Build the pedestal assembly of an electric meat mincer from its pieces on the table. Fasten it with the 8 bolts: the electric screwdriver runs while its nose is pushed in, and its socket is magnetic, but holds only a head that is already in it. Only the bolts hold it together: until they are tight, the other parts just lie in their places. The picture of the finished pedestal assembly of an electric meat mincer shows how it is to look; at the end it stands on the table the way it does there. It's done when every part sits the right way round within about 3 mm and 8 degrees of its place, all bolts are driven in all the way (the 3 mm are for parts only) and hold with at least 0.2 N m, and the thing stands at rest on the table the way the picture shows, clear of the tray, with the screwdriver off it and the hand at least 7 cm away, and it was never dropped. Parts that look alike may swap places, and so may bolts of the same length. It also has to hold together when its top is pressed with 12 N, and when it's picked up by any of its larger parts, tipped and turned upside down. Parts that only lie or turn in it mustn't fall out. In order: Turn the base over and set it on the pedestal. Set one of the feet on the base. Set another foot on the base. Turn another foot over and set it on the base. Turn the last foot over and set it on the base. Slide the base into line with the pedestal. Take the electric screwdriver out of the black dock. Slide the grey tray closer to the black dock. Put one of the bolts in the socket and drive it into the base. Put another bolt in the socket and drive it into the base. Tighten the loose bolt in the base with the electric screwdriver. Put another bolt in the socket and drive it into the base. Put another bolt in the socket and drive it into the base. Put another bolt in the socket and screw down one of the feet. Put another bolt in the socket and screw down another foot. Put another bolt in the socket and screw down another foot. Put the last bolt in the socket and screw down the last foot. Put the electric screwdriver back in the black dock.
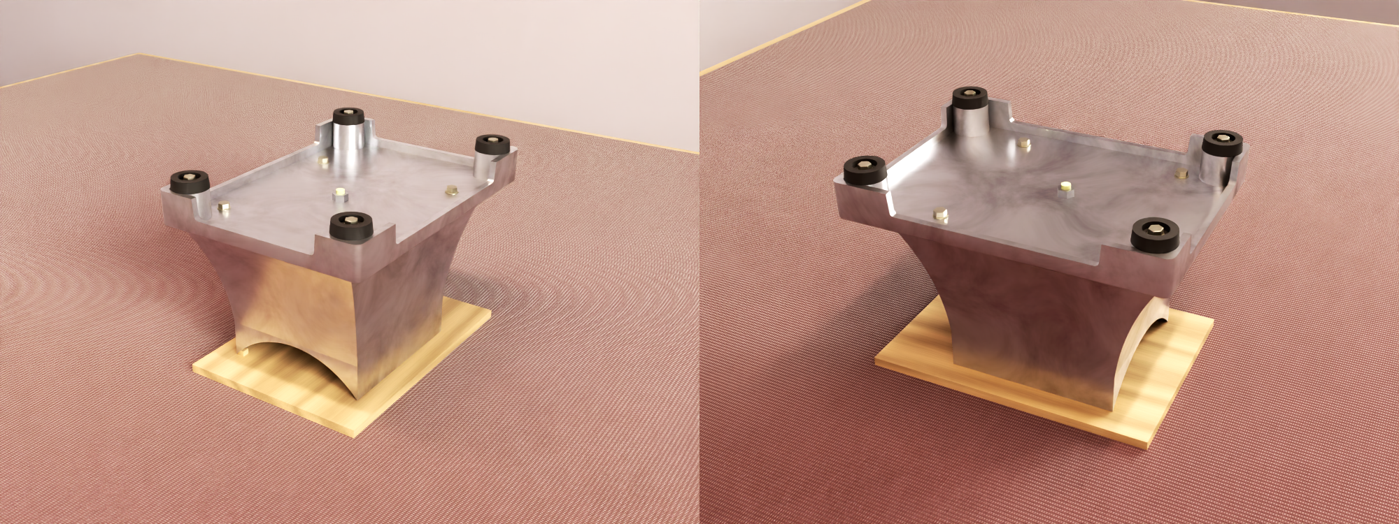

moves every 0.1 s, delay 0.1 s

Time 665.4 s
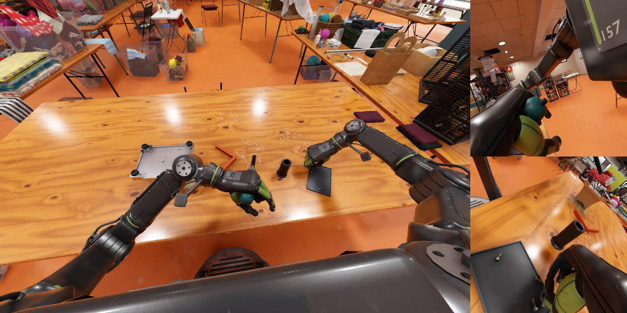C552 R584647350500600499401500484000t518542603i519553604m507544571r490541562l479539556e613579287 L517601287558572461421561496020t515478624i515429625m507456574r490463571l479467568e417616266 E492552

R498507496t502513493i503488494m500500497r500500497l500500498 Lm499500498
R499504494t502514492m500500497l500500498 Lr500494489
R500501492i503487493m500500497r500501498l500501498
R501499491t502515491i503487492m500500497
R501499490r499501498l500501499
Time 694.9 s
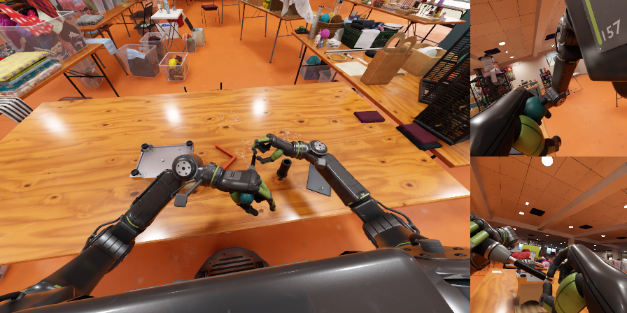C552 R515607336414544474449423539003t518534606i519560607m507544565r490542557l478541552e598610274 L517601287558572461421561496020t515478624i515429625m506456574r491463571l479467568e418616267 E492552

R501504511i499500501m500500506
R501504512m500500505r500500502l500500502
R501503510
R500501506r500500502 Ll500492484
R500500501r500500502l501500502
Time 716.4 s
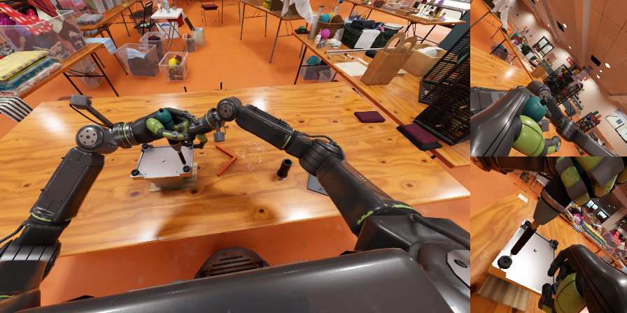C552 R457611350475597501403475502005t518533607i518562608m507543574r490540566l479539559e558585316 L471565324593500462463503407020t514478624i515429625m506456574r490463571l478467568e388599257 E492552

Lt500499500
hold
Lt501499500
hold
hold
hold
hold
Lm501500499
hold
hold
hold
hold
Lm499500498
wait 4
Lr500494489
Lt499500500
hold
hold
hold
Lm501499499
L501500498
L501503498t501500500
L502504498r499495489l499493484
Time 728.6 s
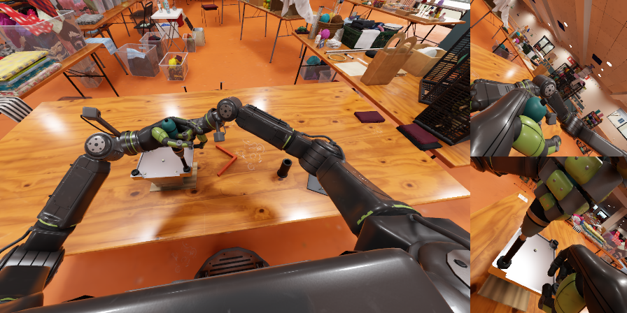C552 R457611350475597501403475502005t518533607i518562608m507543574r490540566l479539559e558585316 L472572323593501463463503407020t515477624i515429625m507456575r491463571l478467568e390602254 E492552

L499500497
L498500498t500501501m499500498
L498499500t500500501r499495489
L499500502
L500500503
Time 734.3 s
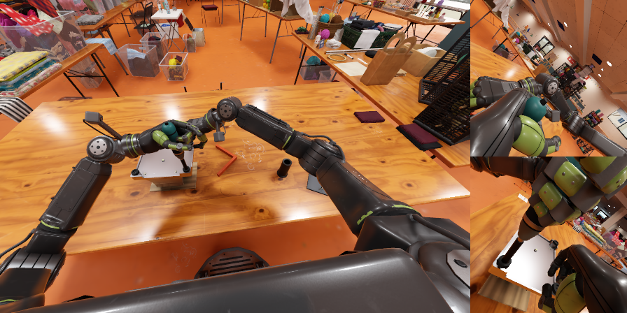C552 R457611350475597501403475502005t518533607i518562608m507543574r490540566l479539559e557585316 L471574323593501463463503407020t515478624i515429625m506456574r491463571l479467568e390604254 E492552

Lt501500500
hold
hold
hold
hold
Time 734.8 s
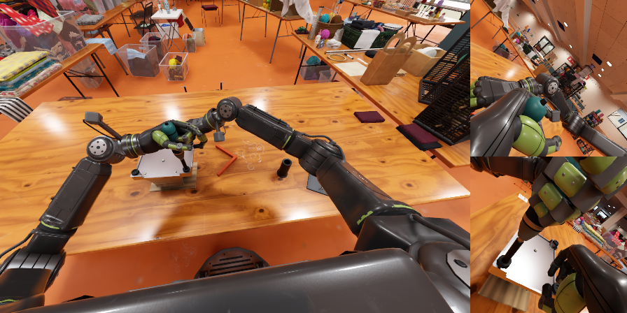C552 R457611350475597501403475502005t518533607i518562608m507543574r490540566l479539559e557585316 L471574323593501463463503407020t515478624i515429625m506456574r490463571l479466568e390604253 E492552

Ll500493483
hold
Lt499499500
hold
hold
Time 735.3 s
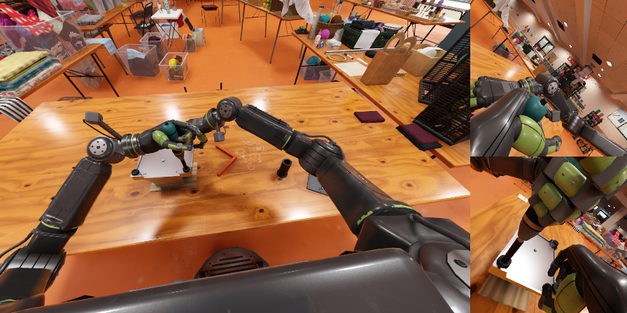C552 R457611350475597501403475502005t518533607i518562608m507543574r490540566l479539559e557585316 L471574323593501463463503407020t515478624i515429625m506456574r490463571l479467568e390604253 E492552

hold
hold
hold
hold
hold
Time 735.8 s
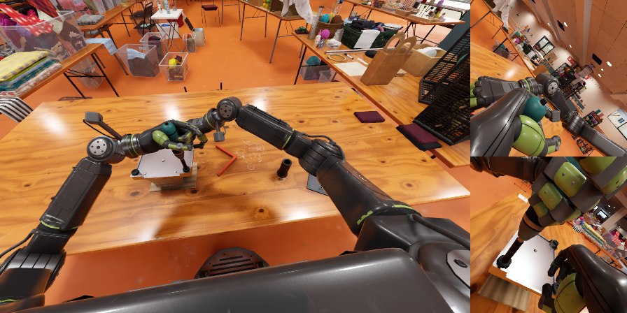C552 R457611350475597501403475502005t518533607i518562608m507543574r490540566l479539559e557585316 L471574323593501463463503407020t515477624i515429625m506456574r490463571l479467568e390604254 E492552

hold
hold
Lt501500500r499495488
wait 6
Lm499500498
Lt499501499
Lr499495489l499493483
hold
Lm500500498
Lt500500501
Lt500499501
Lm501500499
Lt501499500
Lr500494489
Ll500492484
Lt500499500
hold
R502499500
R506498502498503499500 L501500500m499500498
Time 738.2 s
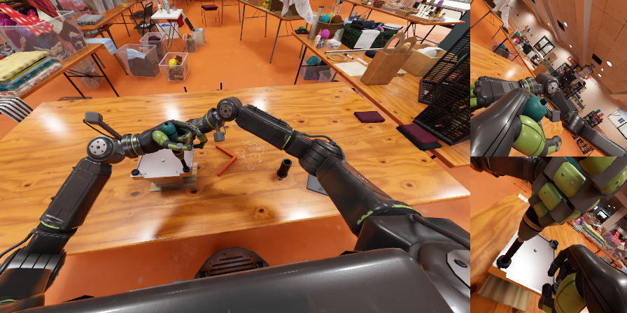C552 R457611350475597501403475502005t518533607i518562608m507543574r490540566l479539559e557585316 L471574323593501463463503407020t515478624i515429625m507457574r491463571l479467568e390604253 E492552

R512497504495507496500 L500496500
R518495506492510494500 L500494499r499495489
R523493507490513493500 L501493499m500500499
R525493508490514492500 L501487499
R526493508490513492500 L501480498
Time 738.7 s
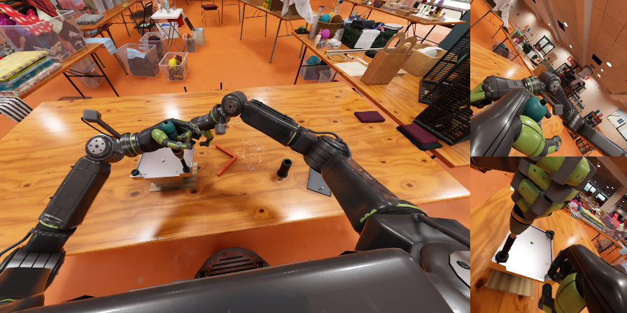C552 R465610352482598493403484519005t518533607i518562608m507543574r490540566l479539559e561582317 L471573323593500463463502407020t515478624i515429625m506457574r491463571l479467568e390603253 E492552

R526493508490513492500 L505480496503501502500
R525493508490514492500 L510483494505502503500
R526494508491514492500 L519494490509505504500
R527495508491514493500 L526506486514507505500m500499499l499493484e509503510
R527496507491514493500 L528513484516507506500
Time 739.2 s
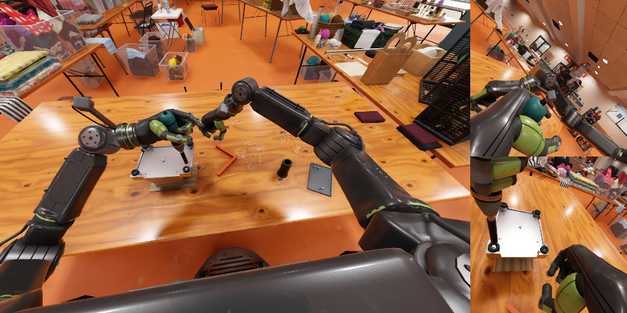C552 R479607357493597478411504545005t518533607i518562608m507543574r490540566l479539559e567576318 L475566321591505459459508409020t515478624i515429625m506457574r490463571l479467568e390601258 E492552

R528496506491515492500 L528515484517507506500
R526497505492515492500 L527515484517508506500m500500498l500492484
R525496505493515493500 L526514483517508506500r499494489
R524496504493515493500 L525515482517508505500
R525496504493515492500 L524516482517509504500
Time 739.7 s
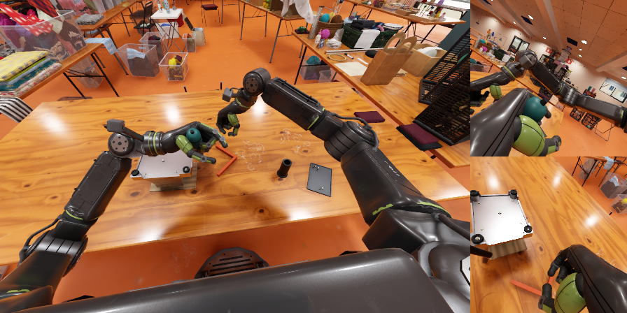C552 R493605360498593464428524565005t518533607i518562608m507543574r490540566l479539559e572572318 L489575312583527452445530422020t515478624i515428625m506456574r490463571l478467568e397605262 E492552

R526497504494515492500e509489500 L524516481517509504500
R527498503495516493500 L524515481517509504500
R526499501495516493500 L523515480517509503500
R526501500495516493500 L522516480517509502500
R525501500496516492500 L520517481517509502500l500492484
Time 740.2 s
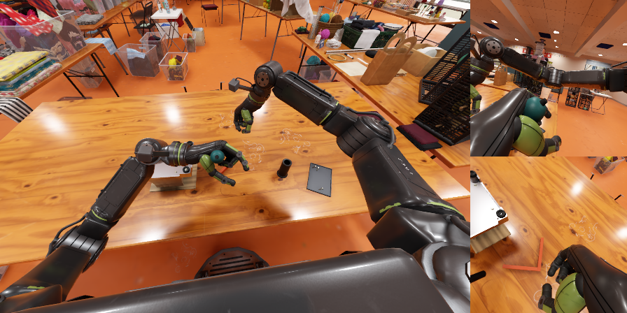C552 R507605362498589454455540580005t518533607i518562608m507543574r490540566l479539559e577568318 L502585302572547450431547445020t515478624i515428625m506456574r490463571l478467568e405610265 E492552

R526501500496517492500 L518516482517509502500
R525502500497517493500 L517515482516509501500
R526504500497517493500 L516514482516510501500
R525506499498517493500 L515514482517510501500
R525506499498517493500 L514514482516509500500r500494489
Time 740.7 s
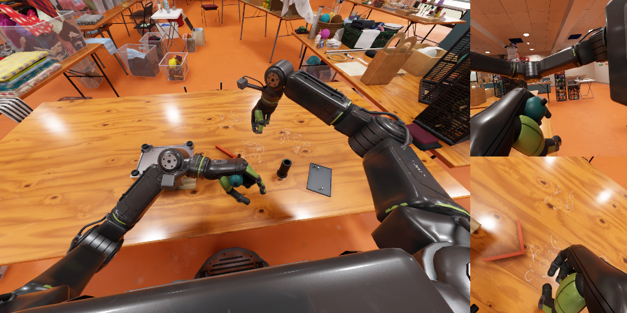C552 R520606362494586449488550586005t518533607i518562608m507543574r490540566l479539559e583566316 L512595293563563454423558474020t515478624i515428625m506456574r490463571l479467568e413614266 E492552

R526506498499517493500 L511511485513507500500
R528506498499517493500 L507507489510506500500m501499498
R528507496500517493500e514497493 L502503494
R528508495500517493500 Lt499500500
R527508495501517493500 L499499499m500500499
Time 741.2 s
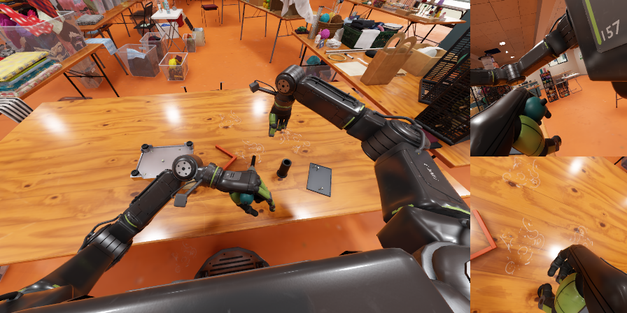C552 R535611362488586450522551583005t518533607i518562608m507543574r490540566l479539559e591566312 L517602287558571461421562496020t515478624i515428625m507456574r491463571l479467568e416615267 E492552

R526509494501517493500
R525508493502517493500 L499498499
R525508492502517493500
R526509492502516492500 Lt501500500
R526510492503516492500 Lm499500498r499495489
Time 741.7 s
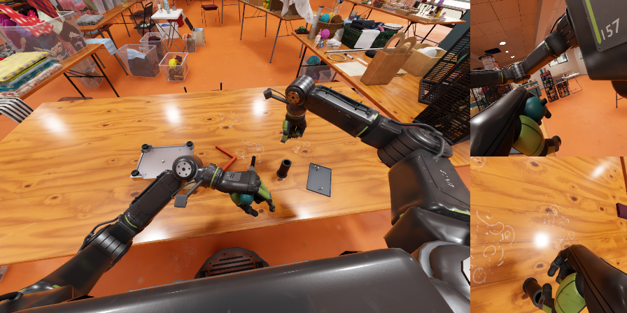C552 R550616359484589457554544572005t518533607i518562608m507543574r490540566l479539559e598568307 L517602287558571460421561495020t514478624i515428625m507456574r491463571l479467568e416615266 E492552

R525511490504517493500
R526512489504517494500
R527513488504516493500
R526514487505516493500
R525515488506516493500
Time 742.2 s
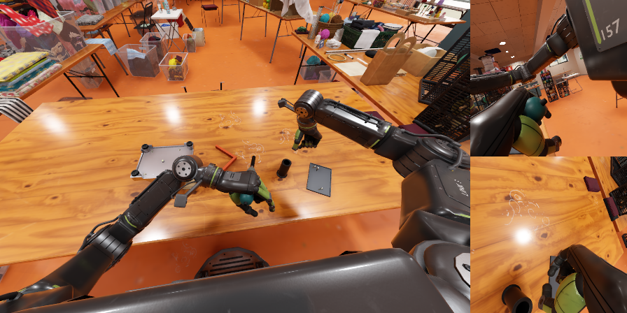C552 R564623355485594469579531553005t518533607i518562608m507543574r490540566l479539559e605570301 L517602287558571460421561495020t515478624i515429625m506456574r490463571l479467568e416615266 E492552

R525515489506516493500
R525514488507516493500e511501488
R525513487507516493500
R525513486507516493500
R525514486507516493500 Lm501500499
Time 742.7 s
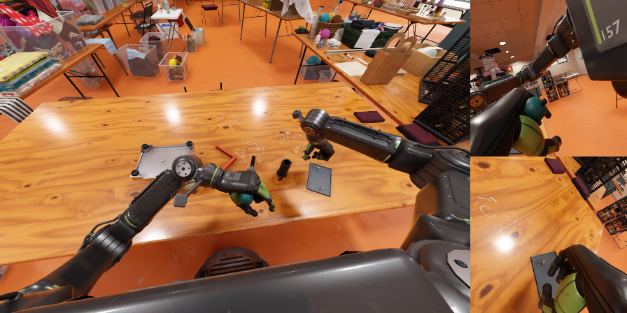C552 R579632350490598485594515529005t518533607i518562608m507543574r490540566l479539559e611571294 L516602287558571460421561495020t515478624i515429625m506456574r490463571l479467568e416615267 E492552

R525516486506515493500
R525516487506514494500
R519512490505512495500
R512507493504508496500 Lt500499500
R505503496502504498500
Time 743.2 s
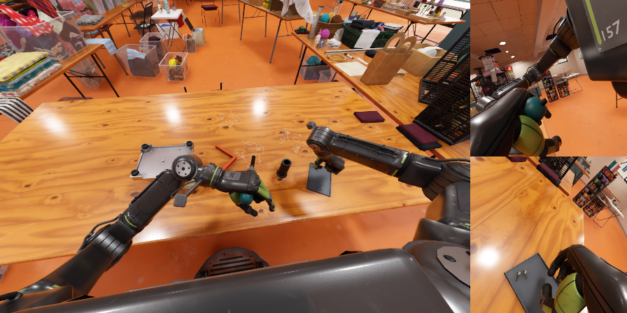C552 R592640344499600498600501503005t518533607i518562608m507543574r490540566l479539559e615573288 L516602287558571460421561495020t515478624i515429625m507456575r490463571l479467568e416615267 E492552

Lm499500498
Lt500499501
hold
hold
Lt500499500
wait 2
Lt500499499l499493484
hold
Lt500499499
Lm501500498l500492484
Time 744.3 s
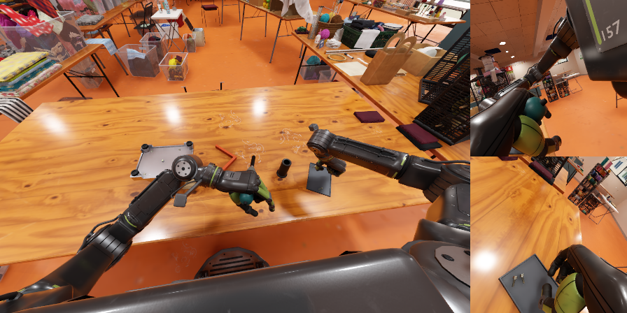C552 R594641343500600500600500500005t518533607i518562608m507543574r490540566l479539559e616573287 L516602287558571460421561495019t515477624i515429625m506456574r490463571l478467568e416615267 E492552

hold
hold
hold
hold
Lm500500499
hold
Lm499500499
hold
Lt500501500
hold
Lt500501501
Lt500500501
hold
Lr500494489
hold
Ll500492484
Lt500498499m501499498
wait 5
Lm499500498r499495489
Lt500501500
hold
hold
hold
hold
Lt500500501
hold
Lm500500499
hold
hold
Lt500499499m501500498
Lt501498499
hold
hold
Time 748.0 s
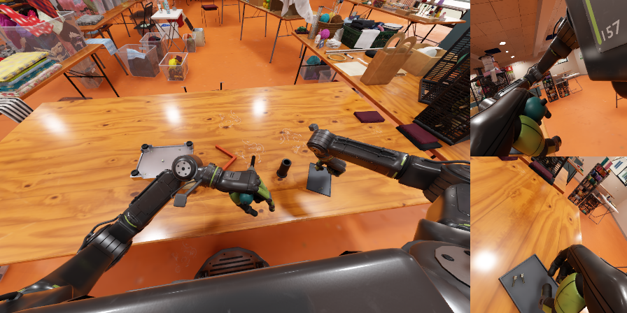C552 R594641343500600500600500500005t518533607i518562608m507543574r490540566l479539559e616573287 L516602287558571460421561495019t516477624i515429625m507456574r490463571l479467568e416615267 E492552

hold
Lm500500499
Lm499500499
hold
Lt499501500l499492484
hold
Lt499501501m500500498
Ll500492484
hold
Lt500499500
hold
hold
hold
hold
Lt501499499
Lt501498499
Lm501500498
hold
hold
hold
Lt500501500
Lm500500499
hold
Lt500500501m499500498
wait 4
R499501501
R499505505 Lt500499500
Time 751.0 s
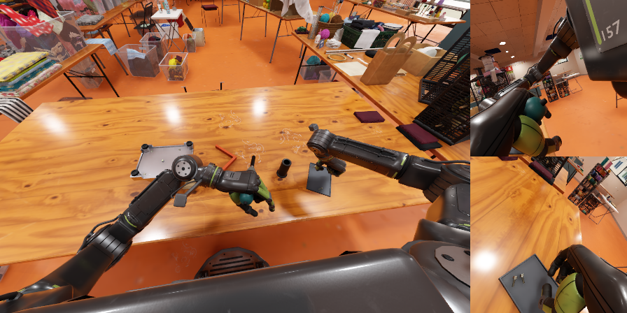C552 R594641343500600500600500500005t518533607i518562608m507543574r490540566l479539559e616573287 L516602287558571460421561495020t515478625i515429625m506456574r490463571l479467568e416615267 E492552

R499509510500501500500
R498513515500502500500
R497514514
R498512509 Lt499499499m500500499
R499510504501501499500
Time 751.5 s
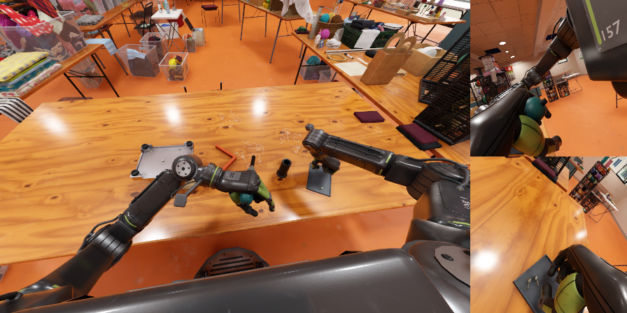C552 R593647349500600499600500498005t518533607i518562608m507543574r490540566l479539559e611577291 L516602287558571460421561495020t515478625i515429625m506456574r490463571l479467568e416615267 E492552

R499509501
R499506499e498500503
R499502499 Lm501500498
hold
Lt501500500
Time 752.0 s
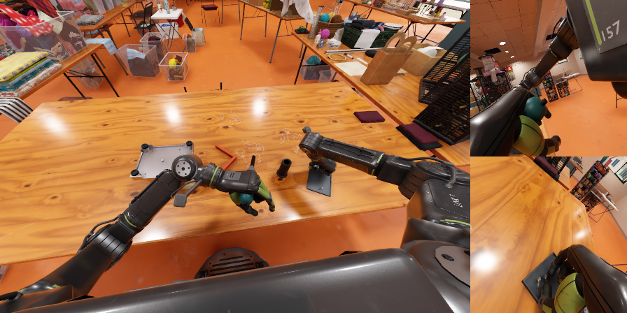C552 R593652351501600500600499497005t518533607i518562608m507543574r490540566l479539559e609578293 L516601287558571460421561495019t514477624i515429625m506456574r490463571l479467568e416615267 E492552

hold
hold
Lm500500499
hold
Lt500501500m499499499
Lt500501501
hold
Lm500500498
hold
Lt500499500
hold
hold
Lt500498499
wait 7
Lt500500501r500495489
Lt500501501
hold
hold
hold
R499499499
R499501499
R499502499 Lt500499499
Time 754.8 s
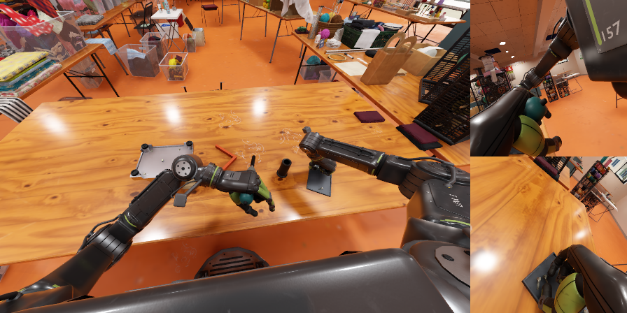C552 R593652351501600500600499497005t518533607i518562608m507543574r490540566l479539559e609578293 L516601287558571460421561495021t515478625i515429625m506456574r491463571l479467568e416615267 E492552

R500502499 Lm501500498
R500502499 Lt500499499
R499502499 Lt500499500
R499503499i500499500
Rt501505498i501495498m500500499r500501498l500501499
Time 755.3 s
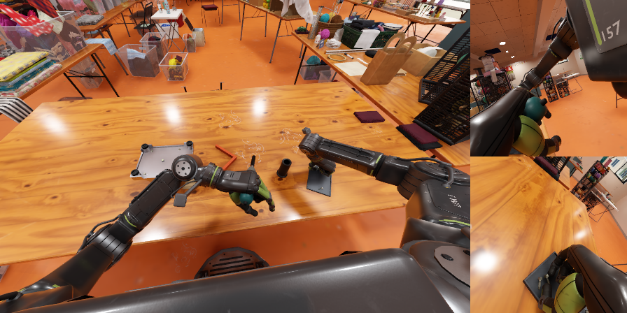C552 R593653351501600500600499497004t518533606i518561608m507543574r490540566l479539559e609579293 L516601287558571460421561495020t515477624i515429625m507456574r491463571l479467568e416615267 E492552

Rt501510496i502491496m500500497r500500497l501500497 Lm500501498
Rt501512494i502489495r500500497l501500497 Lm499501498
Rt501510496m500500497r500500497l501500497 Lr499495488
Ri501493497m500500497r500500497
Rt501504499i500495498m500500497r500500497l500500498 Lm500500499
